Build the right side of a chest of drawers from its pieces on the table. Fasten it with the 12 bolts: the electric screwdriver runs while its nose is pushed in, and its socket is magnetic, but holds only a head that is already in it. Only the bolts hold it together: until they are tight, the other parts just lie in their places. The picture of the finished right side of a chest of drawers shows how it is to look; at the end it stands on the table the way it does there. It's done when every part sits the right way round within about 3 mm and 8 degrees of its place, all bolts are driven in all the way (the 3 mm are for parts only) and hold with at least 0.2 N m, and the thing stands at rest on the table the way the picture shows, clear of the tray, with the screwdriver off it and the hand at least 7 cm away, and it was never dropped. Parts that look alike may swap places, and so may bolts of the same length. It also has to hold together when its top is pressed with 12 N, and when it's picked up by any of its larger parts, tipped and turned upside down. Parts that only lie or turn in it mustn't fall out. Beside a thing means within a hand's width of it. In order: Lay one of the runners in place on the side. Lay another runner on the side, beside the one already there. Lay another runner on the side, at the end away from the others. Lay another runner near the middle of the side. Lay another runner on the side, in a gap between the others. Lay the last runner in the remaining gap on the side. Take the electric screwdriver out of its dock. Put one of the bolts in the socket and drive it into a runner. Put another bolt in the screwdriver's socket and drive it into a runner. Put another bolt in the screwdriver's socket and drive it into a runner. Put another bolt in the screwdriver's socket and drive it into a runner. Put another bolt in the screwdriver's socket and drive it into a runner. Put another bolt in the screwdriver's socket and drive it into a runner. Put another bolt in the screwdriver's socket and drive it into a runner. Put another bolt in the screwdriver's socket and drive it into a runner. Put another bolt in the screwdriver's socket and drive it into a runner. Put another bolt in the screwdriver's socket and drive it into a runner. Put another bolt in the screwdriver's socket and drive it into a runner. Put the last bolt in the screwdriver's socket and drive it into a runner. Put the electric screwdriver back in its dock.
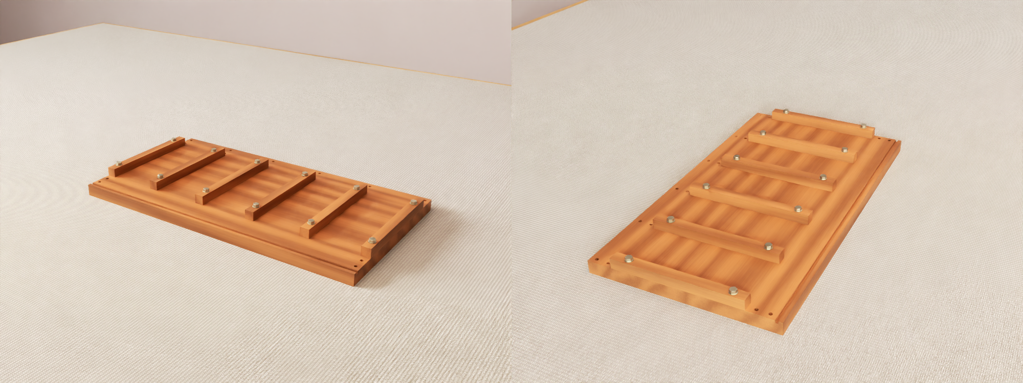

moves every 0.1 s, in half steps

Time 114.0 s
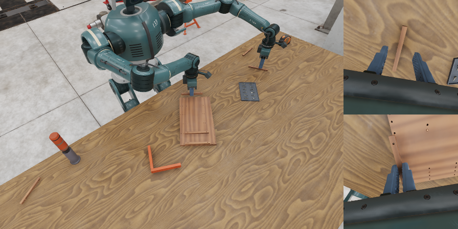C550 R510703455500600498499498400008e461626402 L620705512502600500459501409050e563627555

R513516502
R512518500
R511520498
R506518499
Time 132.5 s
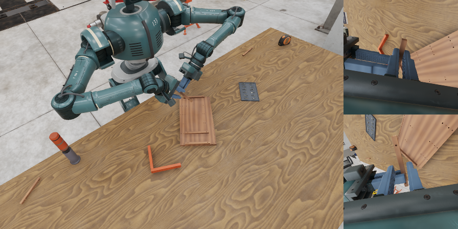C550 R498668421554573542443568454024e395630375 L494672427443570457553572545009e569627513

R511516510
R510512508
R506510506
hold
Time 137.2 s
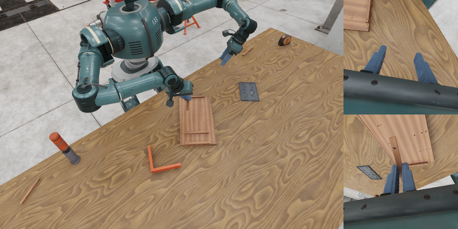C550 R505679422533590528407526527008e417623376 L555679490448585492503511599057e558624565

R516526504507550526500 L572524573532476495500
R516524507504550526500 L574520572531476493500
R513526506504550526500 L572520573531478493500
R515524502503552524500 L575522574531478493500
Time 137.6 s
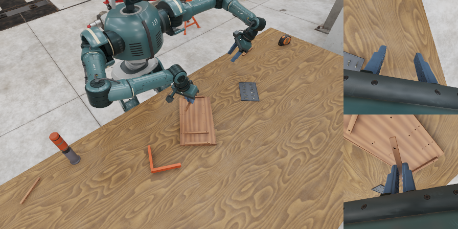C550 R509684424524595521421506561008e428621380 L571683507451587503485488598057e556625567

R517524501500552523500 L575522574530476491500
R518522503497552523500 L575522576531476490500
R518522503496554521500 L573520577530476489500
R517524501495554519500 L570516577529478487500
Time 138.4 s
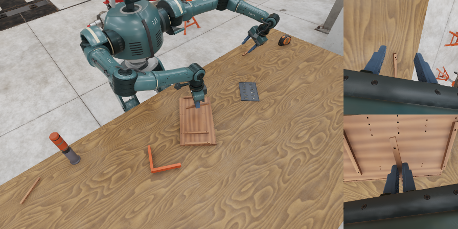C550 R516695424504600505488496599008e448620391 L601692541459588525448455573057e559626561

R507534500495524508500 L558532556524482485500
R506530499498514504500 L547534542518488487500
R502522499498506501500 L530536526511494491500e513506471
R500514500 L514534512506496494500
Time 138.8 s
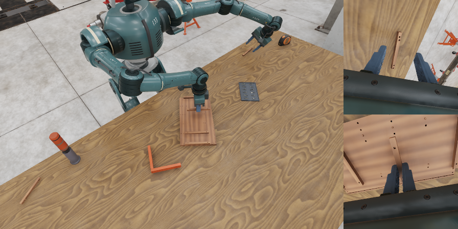C550 R517702424501600502501498600008e452623393 L611699551463587533437451560057e563629554

R500506500 L507526503
L505518501
hold
L500502500
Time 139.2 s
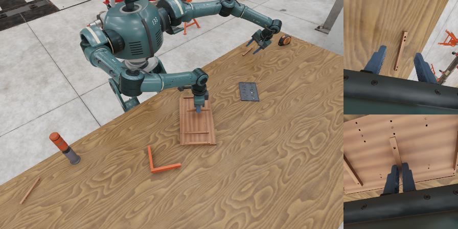C550 R517703424501600502501498600008e452623393 L612703552464587533436451559057e564630552

hold
hold
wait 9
R497504499
R495506499
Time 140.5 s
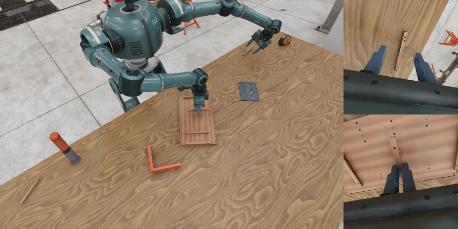C550 R517702424501600502501498600008e452624393 L612703552464587533436451560057e564630552

R489512502
R488516503501500502500
R487520501
R487520501
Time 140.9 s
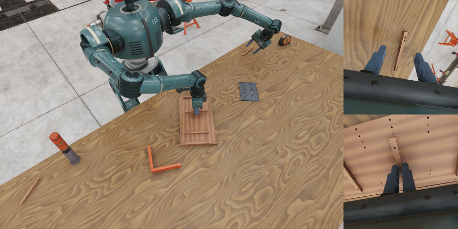C550 R515706424500600502501498600008e451625392 L612703552464587533436451560057e564630552

R491516501
R496512500
R497508499
R500506500
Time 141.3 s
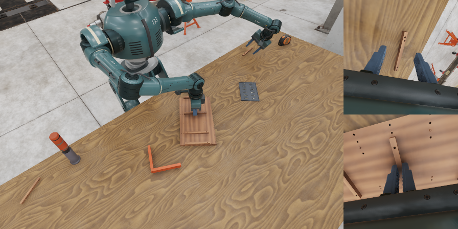C550 R513709425500600503501497600008e450626392 L612703552464587533436451560057e564630552

R500506500
R500506500
R502504499
hold
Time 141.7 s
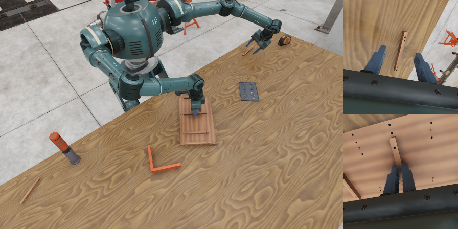C550 R513710424500600503501497600008e451627392 L612703552464587533436451560057e564630552

R502502499
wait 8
R500500500
R500498500500500500515
R500498500500500500508
hold
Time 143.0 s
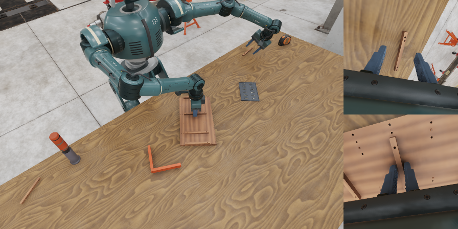C550 R513710424500600503501497600017e451627392 L612703552464587533436451560057e564630552

hold
hold
R502498499
R502492499500500500524
R500482500
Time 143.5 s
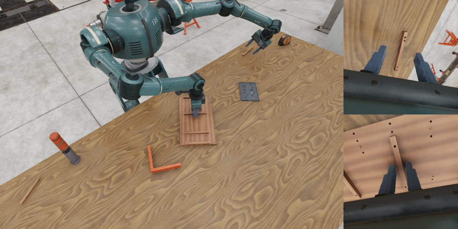C550 R514708424500600503501497600025e451627392 L612703552464587533436451560057e564630552

R498476501
R500472500
R501476502
R501482502
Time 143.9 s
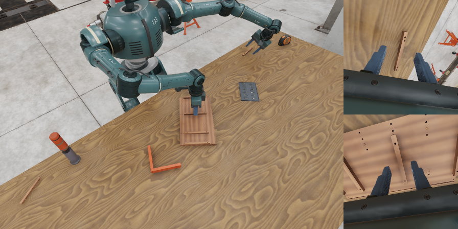C550 R514703425500600503501497600040e450624392 L612703552464587533436451560057e564630552

R500490500
R500496500
hold
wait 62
L500500500500500500468
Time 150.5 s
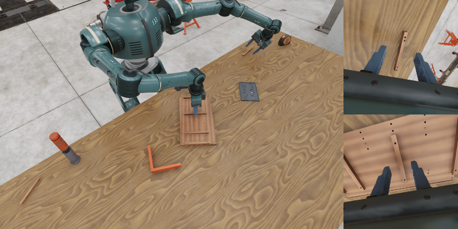C550 R514702425500600503501497600040e450623392 L612703552464587533436451560057e564630552

L498502501495500496500
L495506503489500490500
L489512509481500481500
L486516511474500473500
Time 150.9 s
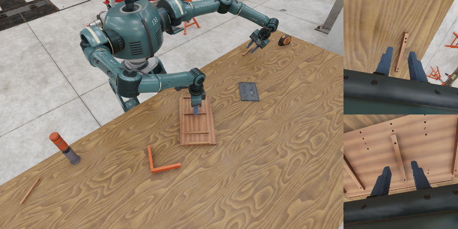C550 R514702425500600503501497600040e450623392 L611704553471592526433461563027e560628560

L484520512467498469500
L483524510466498467500
L485524509471498471500
L489520505478500479500
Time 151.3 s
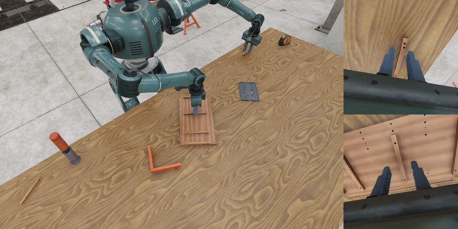C550 R514702425500600503501497600040e450623392 L608709555494600504427492568025e548621577

L495518503486500488500
L498516501
L501510502
L501506502500500500500
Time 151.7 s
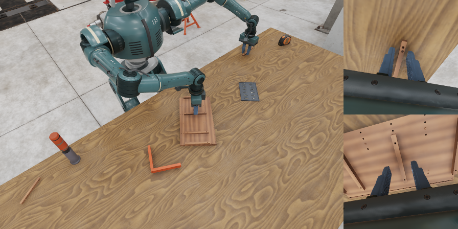C550 R514702425500600503501497600040e450623392 L607712555499600498427501568025e546620579

hold
L500500500500500500476
hold
hold
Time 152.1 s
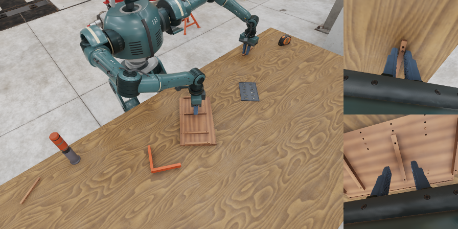C550 R514702425500600503501497600040e450623392 L607713555499600498427501568015e546620579

hold
hold
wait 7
L500496500
L500488500
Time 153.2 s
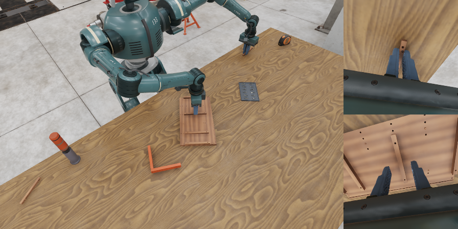C550 R514702425500600503501497600040e450623392 L607713555499600498427501568009e546620579

L499474498
L497460495498498501500
L487454482496494505500
L474456464494490509500
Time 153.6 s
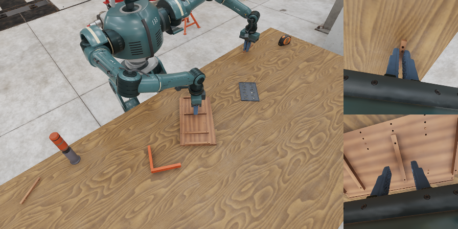C550 R514702425500600503501497600040e450623392 L606705553498600496425501566009e543619581

L458466446490484515500e491504508
L442478428487478522500
L435484416487476524500
L433484412486476527500
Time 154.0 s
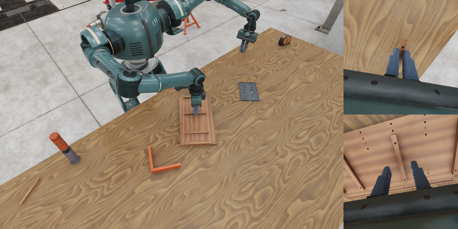C550 R514702425500600503501497600040e450623392 L594699538486598487416495555009e542619582

R500496500 L433484412486476527500
R498490501 L432482411488476526500
R495480499504504495504 L429480410489476528500
R490472495510508489500 L429482410490476530500
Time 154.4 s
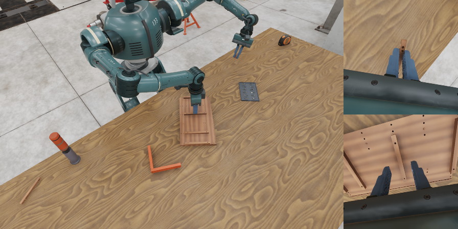C550 R513700425501600504502496600043e448622390 L579695519470592474410482540009e544619581

R483468492516514481500 L433484412491476531500
R477470488524520474500 L435482413491478531500
R473474486531524470500 L436480415493478530500
R471478487535526469500e389518455 L435480413494478532500
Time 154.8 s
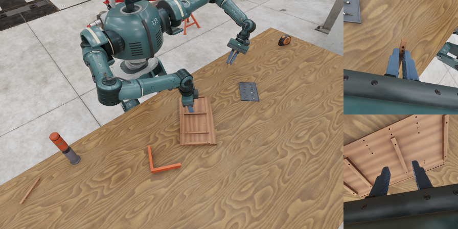C550 R509693422521596519514478597044e431623381 L564691499456581463411463525009e548621577

R469478488537526468500 L434482414495480534500
R467474488540524469500 L433484417496482533500
R466472486542522470500 L432482415496482533500
R466472483543522471500 L434478414496482533500
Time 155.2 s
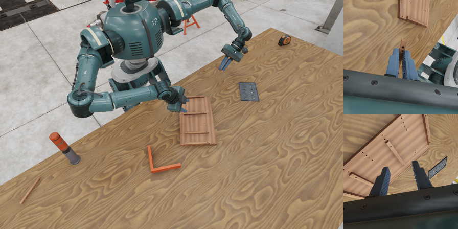C550 R503688420544582537521451585044e406629375 L551688483444569454418445516009e554624570

R466474483544520473500 L435478413497482534500e528512457
R466472483545518475500 L437478412498484536500
R465470481548516475500 L439478411500486535500e530516445
R464470480551514476500e416552532 L440476413500486535500
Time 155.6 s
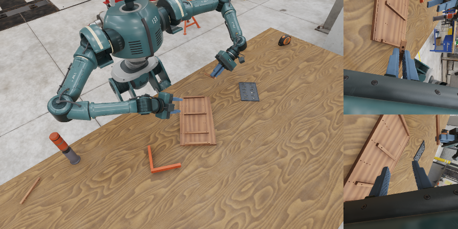C550 R494681416566552554519419555044e384638379 L535682461433551445436423506009e560628560

R464468480551512476500 L440476417500488535500e527520441
R462470483549510477500 L440476420500490538500
R465468484549508477500 L440472417501490537500
R470472485547504481500 L438480418502490538500
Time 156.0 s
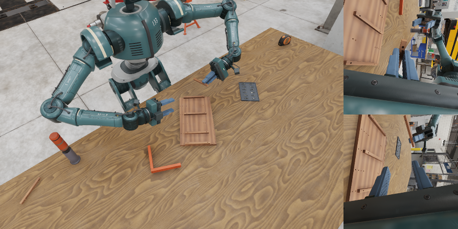C550 R486674411577519561507402521044e370648386 L522676443426532440460409501009e566633546

R482478494539502483500 L438480414501492537500
R498482504528502488500 L435480413501494537500
R514488515516500492500 L437480419503496536500
R529496525 L447484429502496534500
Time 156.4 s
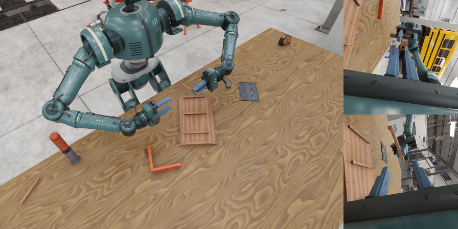C550 R485670411579498561498400499044e369653389 L508671424423512438486401498009e567643529

R535500528 L461488447501496525500
R533500524 L475492466500498516500
R525500518 L485496483501500509500
R516500511
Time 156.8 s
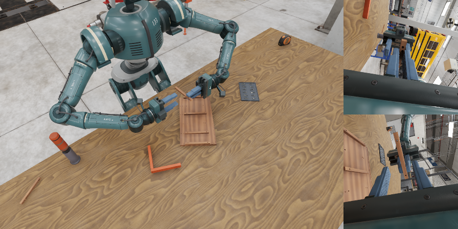C550 R492670417579498562498400499044e374657388 L502669416423502437500400497009e565649520

R508500505
hold
hold
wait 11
R501500502500500500480
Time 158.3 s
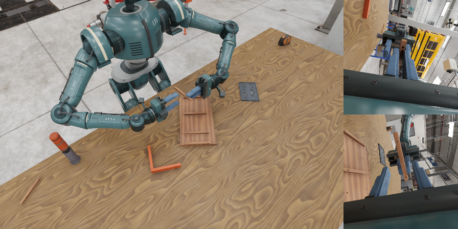C550 R493670417579498562498400499044e375657388 L502669416423502437500400497009e565649520

R503500505
R507498508
R514498512
R519498516
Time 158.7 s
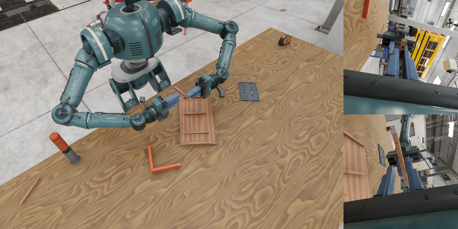C550 R495669419579498562498400499024e376657387 L502669416423502437500400497009e565649520

R520498518
R519498516
R516500514
R513500511
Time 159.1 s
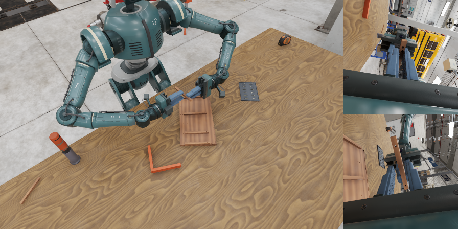C550 R499669422579498562498400499024e380659387 L502669416423502437500400497009e565649520

R509500506
R504500502
hold
R500498500502500499476
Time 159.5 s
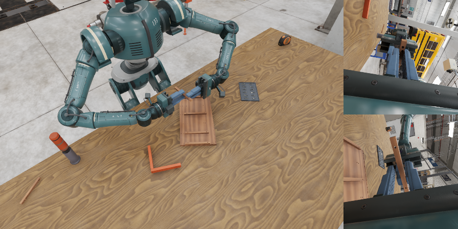C550 R500669423579498562498400499024e381659387 L502669416423502437500400497009e565649520

hold
R500500500500500500500
hold
hold
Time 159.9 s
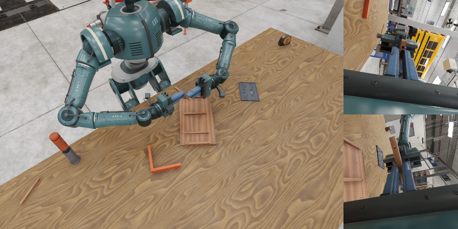C550 R500669423579497562498400498008e381660387 L502669416423501437500400497009e565649520

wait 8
L500500500500500500521
hold
hold
hold
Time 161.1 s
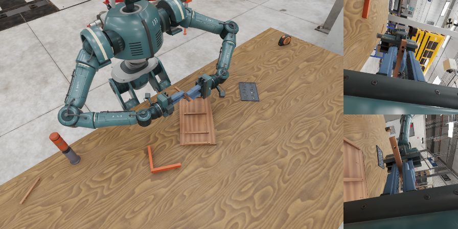C550 R500669423579497562498400498008e381659387 L502669416423501437500400497030e565649520

hold
hold
L503500501
L507502508
L519502516
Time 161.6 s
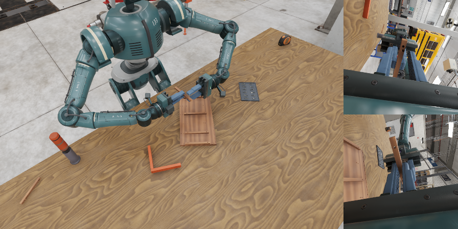C550 R500669423579497562498400498008e381659387 L503669417423501437500400497030e565649521

L535502528
L550500535502498496500
L558498545509496488500e509454553
R499500498 L558494549515492479500
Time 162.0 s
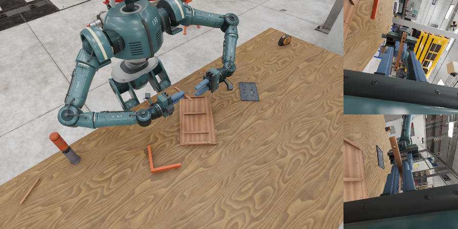C550 R500669423579497562498400498008e381659387 L514669425425509435494400493030e566644530

R494502494 L554494551522490470500
R489504490497500502500 L557492552529486463500
R486506488490500503500 L558484549532484460500
R491512494481500507500 L560480548533484459500
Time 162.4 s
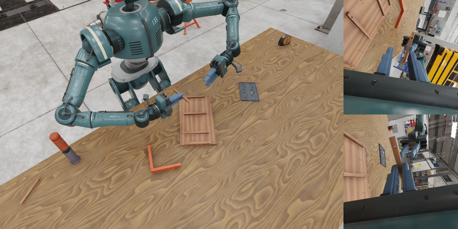C550 R498670421579502562500400503008e379657387 L526667436439542433470409470030e566627545

R504522507469498514500 L562482549533486459500
R517528516456496520500 L564484552535486458500
R524530520450492521500 L563486553535484458500
R528532523449490524500e576396456 L562484551535482458500
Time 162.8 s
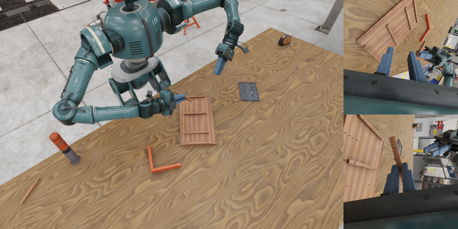C550 R502676425574532560512407535008e386645380 L540664448465574442450433445030e563619554

R527534526447488525500 L564480552535484458500
R526534524447486525500 L566478558534484456500
R525532522448484527500 L562476560535484458500
R524530520449482528500 L559474558533484459500
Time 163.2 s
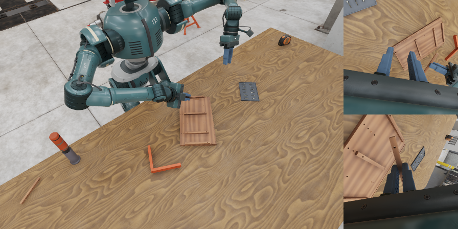C550 R507684431558566548521431569008e410618375 L555659460498592461442467425030e562616557

R525528518452480529500 L550478552529488463500
R526526519453478531500 L542480542526490470500
R526526519456476531500 L529486529518492480500e502484492
R523526519459474532500 L517494516512496488500
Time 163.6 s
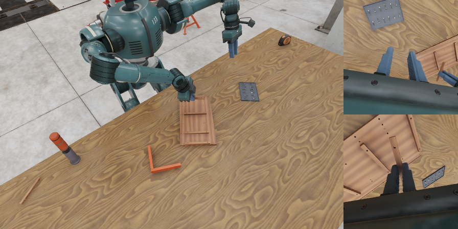C550 R512690435533590529519464591008e436601386 L563655469519595476444490418030e562614556

R521526520460472534500
R521526520462474535500
R520528518469476530500
R514532515477480523500 L500500500
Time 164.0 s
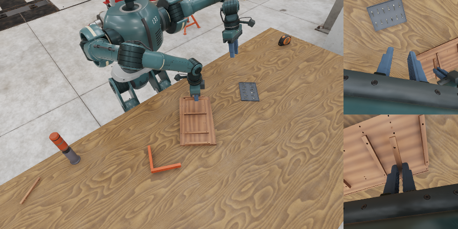C550 R517697438507599508505492600008e456601401 L563655469520595478444492417030e562613555

R509534511484488517500
R506530506492494510500e524530520
R502522503
R501514502500498500500e500520496
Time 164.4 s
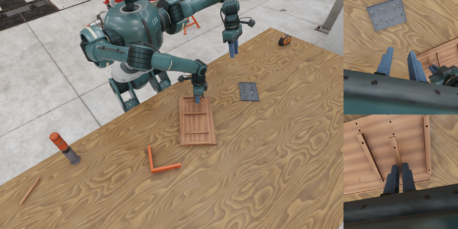C550 R517702440500600502501498600008e462607407 L563655469520595477444492417030e562614555

Le498494501
hold
hold
hold
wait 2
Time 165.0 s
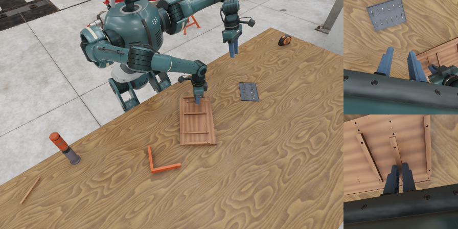C550 R517703440500600503501497600008e462608406 L563655469520595477444492417030e562613555

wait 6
R497502499
R496504498
R492510498
R488514500
